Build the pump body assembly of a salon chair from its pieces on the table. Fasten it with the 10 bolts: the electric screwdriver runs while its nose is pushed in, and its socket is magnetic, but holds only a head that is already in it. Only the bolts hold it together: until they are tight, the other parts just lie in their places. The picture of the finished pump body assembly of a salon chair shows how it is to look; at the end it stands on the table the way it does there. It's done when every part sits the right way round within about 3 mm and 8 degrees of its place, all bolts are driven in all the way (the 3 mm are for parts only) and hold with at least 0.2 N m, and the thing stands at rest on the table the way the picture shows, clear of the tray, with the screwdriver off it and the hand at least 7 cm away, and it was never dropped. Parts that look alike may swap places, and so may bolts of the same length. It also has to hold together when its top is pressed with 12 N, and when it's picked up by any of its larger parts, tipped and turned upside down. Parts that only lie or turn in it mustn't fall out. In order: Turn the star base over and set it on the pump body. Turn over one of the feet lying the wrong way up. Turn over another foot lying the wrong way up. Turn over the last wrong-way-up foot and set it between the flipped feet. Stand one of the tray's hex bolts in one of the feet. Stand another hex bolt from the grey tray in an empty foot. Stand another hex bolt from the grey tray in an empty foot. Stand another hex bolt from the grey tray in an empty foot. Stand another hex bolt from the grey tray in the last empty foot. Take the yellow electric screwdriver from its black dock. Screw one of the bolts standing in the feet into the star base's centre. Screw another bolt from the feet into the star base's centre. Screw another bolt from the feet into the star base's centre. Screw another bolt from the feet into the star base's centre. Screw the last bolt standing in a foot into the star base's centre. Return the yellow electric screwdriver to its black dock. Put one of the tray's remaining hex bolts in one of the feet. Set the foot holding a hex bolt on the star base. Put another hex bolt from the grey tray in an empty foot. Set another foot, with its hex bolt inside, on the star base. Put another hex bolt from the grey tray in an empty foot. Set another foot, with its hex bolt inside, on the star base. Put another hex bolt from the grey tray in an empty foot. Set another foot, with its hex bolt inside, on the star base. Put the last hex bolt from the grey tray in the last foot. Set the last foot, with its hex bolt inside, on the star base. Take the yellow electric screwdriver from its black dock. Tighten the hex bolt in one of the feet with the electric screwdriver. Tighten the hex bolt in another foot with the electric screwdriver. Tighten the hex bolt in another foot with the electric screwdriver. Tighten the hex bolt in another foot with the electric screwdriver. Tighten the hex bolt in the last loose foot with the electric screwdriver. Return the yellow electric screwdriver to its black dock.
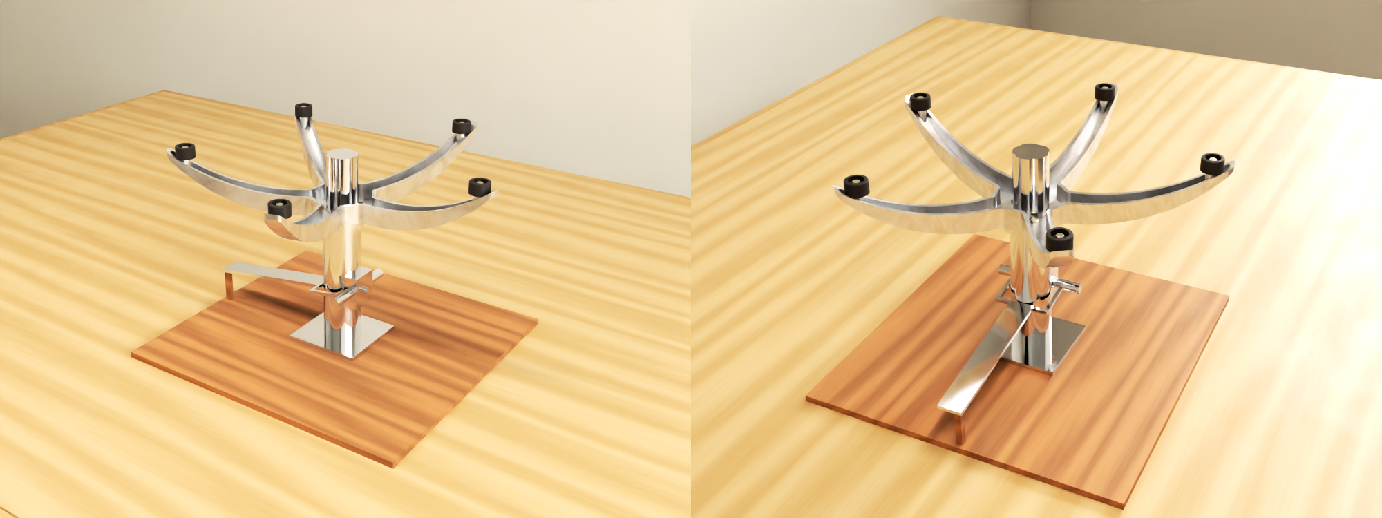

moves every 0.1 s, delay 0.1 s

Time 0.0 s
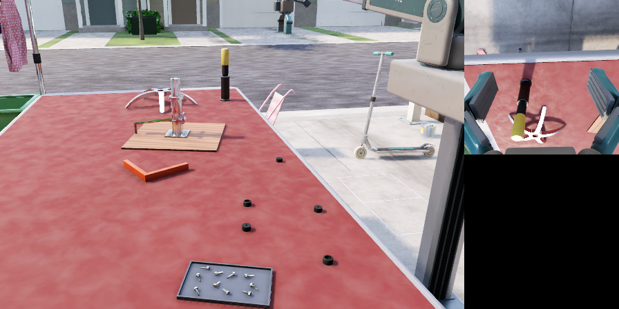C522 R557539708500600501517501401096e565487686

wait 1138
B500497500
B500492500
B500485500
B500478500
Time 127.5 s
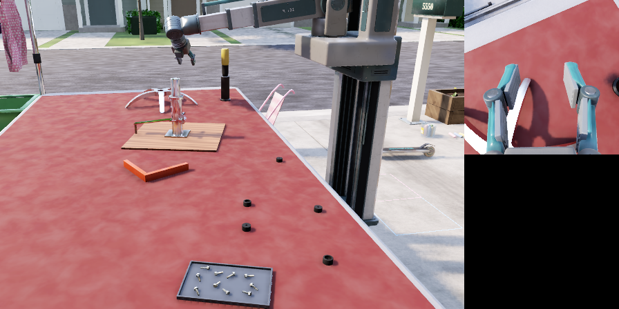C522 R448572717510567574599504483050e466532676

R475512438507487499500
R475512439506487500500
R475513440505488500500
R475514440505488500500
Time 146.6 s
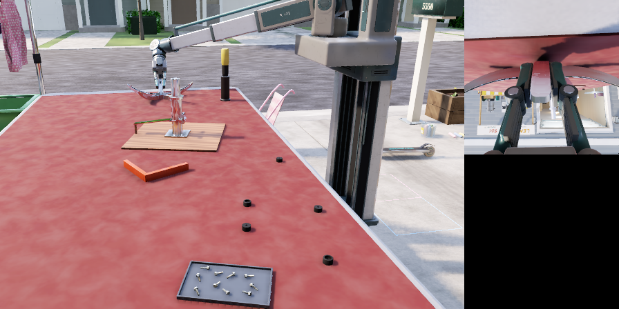C522 R413606757511570429599500515018e427561785

hold
hold
hold
hold
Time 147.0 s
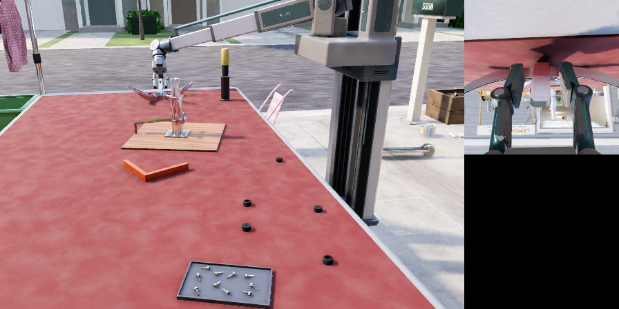C522 R413606757511570429599500516040e427561785

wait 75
R500498501
R499495501
R499489503
R499484503
R500480500501500500500
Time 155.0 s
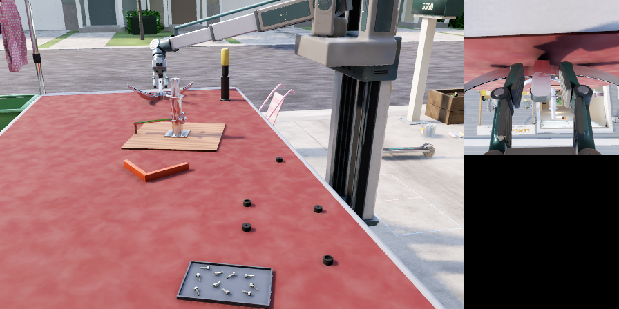C522 R412605758511570429599500516040e427560785

R501478495503500500540
R502480484508500499540
R504483473514500499540
R506489466521501499534
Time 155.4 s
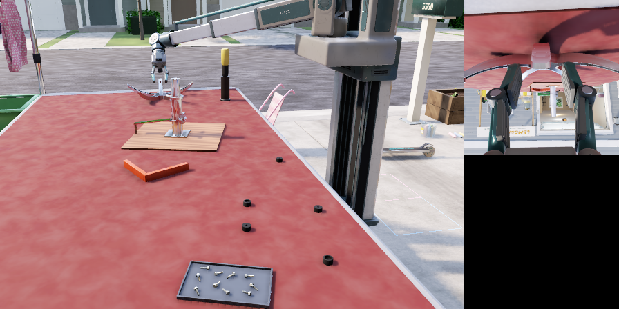C522 R413598757511572432599499515053e427553783

R506493463525501500500
R506496464528502502500
R506497465528501503500
R506497466528501504500
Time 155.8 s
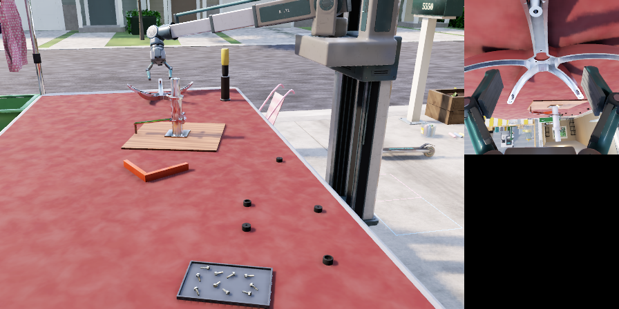C522 R415595745511586451599495514086e431543763

R506497466528500505500
R506498465526499506500
R507499464524498507500
R507502464520497507500
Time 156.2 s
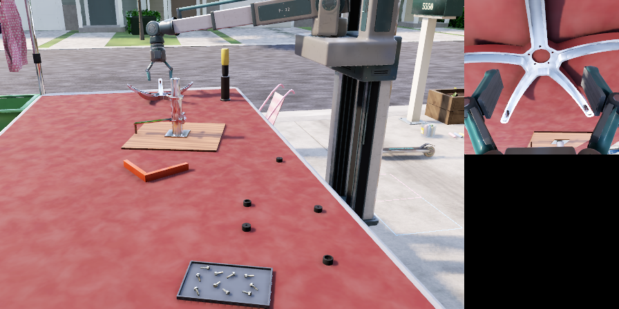C522 R417594734506598479599497512086e437537739

R506505466516497505500
R505511475510497503500
R502515485
R501513493
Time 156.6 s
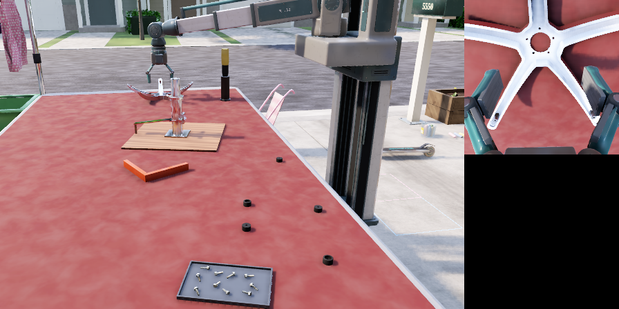C522 R419595723500600499599500515086e443536720

R500508498
hold
hold
hold
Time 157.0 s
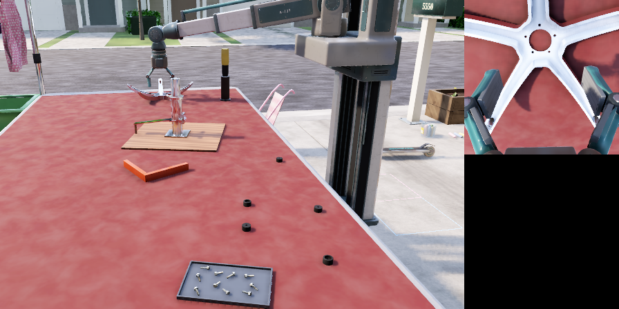C522 R419599721499600500599501516086e443539717

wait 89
R500502500
R499509503
R498516505
R498522505
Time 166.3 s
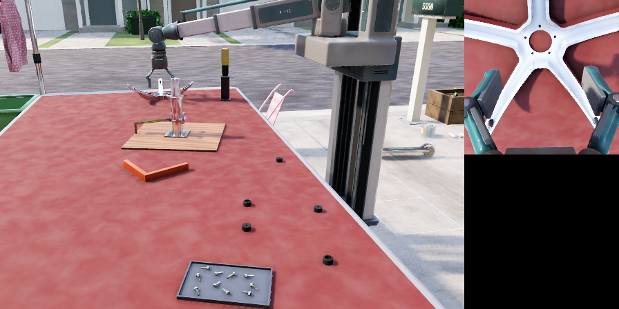C522 R419601722499600500599501516086e443541718

R498523503
R499521502
R500517501
R500514501
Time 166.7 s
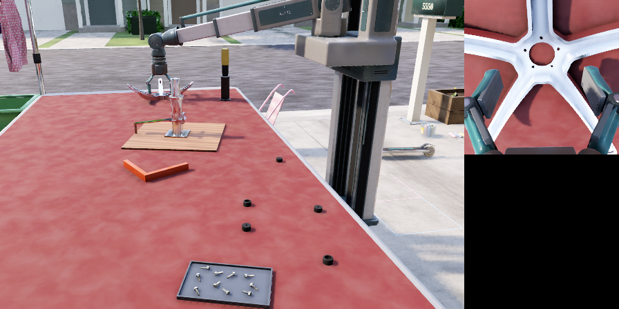C522 R418607723499600500599501516086e442546719

R500511501
R500507501
R500505501
hold
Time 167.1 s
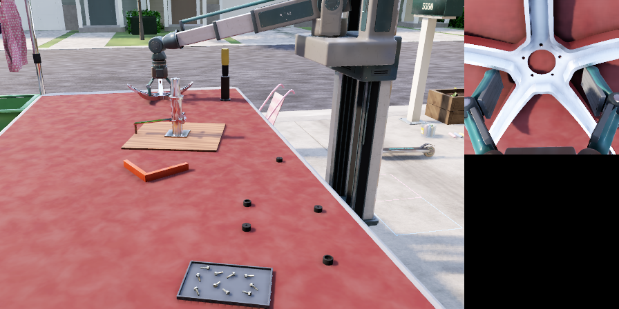C522 R419610723499600500599501516086e442549719

hold
R500500500501500500469
hold
hold
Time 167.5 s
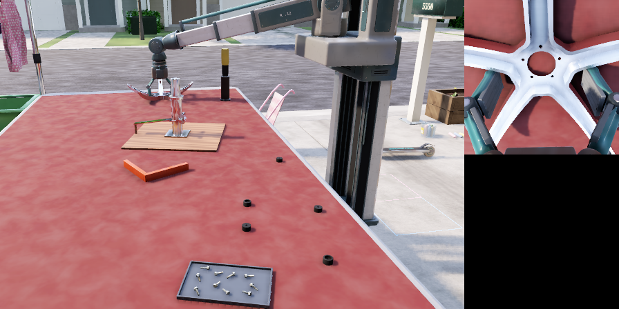C522 R419611723499600501599501516078e442550719

hold
hold
hold
hold
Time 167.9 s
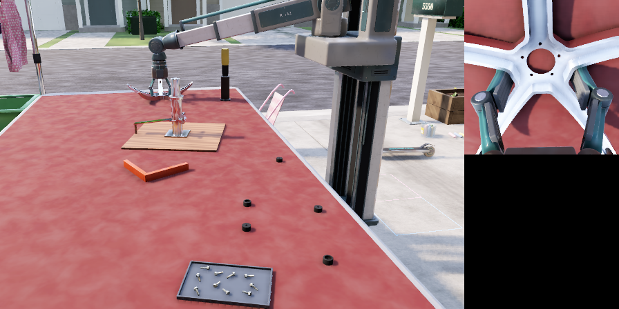C522 R419610723499600501599501516066e442549718

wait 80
R500499500
R500497499
R500493499
R500487499
R501480496
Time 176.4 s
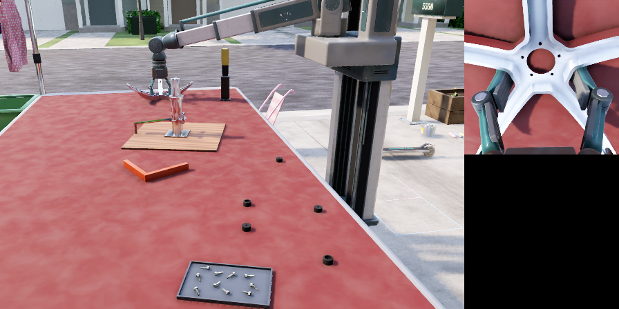C522 R419610723499600501599500516066e442549719

R503473491
R506471478499498500500
R510470464499497500500
R512472453499496499500
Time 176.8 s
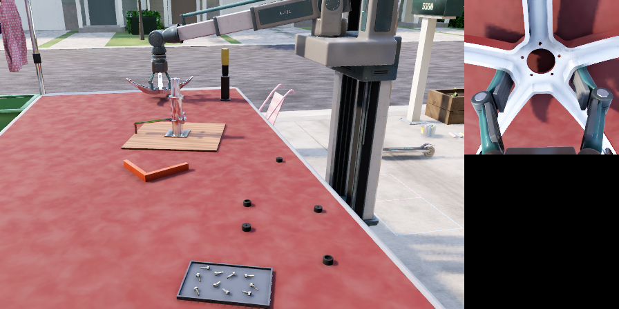C522 R420602719499600500599501516066e443543717

R514474447499495499500
R515477445499494499500
R515478444499493499500
R516479443498493499500
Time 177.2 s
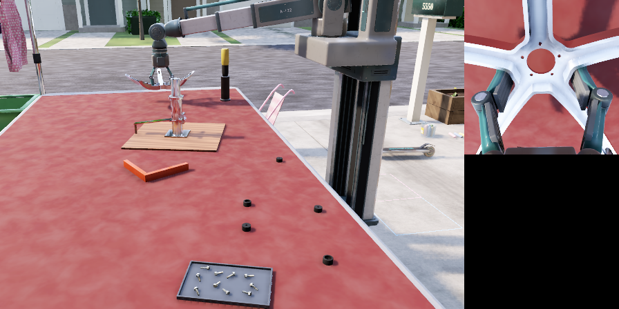C522 R424594703500600499598500522066e447535704

R515479442498492498500
R516478442498492498500
R516477442498492498500
R516477441498491498500
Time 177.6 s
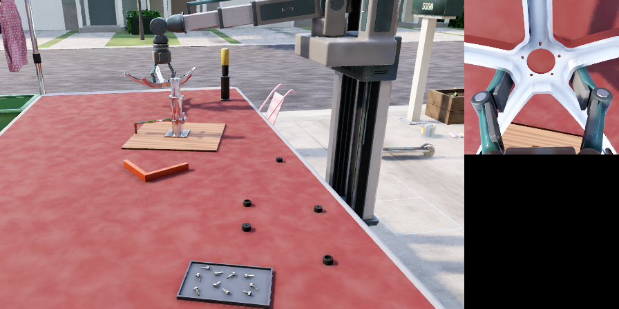C522 R429587685502600498595499530066e452530689

R515478440497491499500
R514478439497490499500
R514479440497490499500
R515480441497490498500
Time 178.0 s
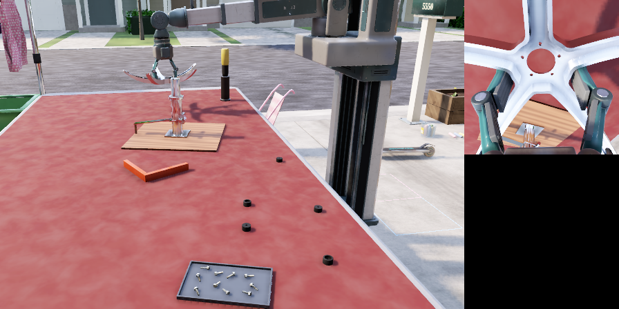C522 R435580664504600495591498541066e456522670

R516479441497490498500
R516479441497490498500
R515479441497490499500
R515480442497491499500
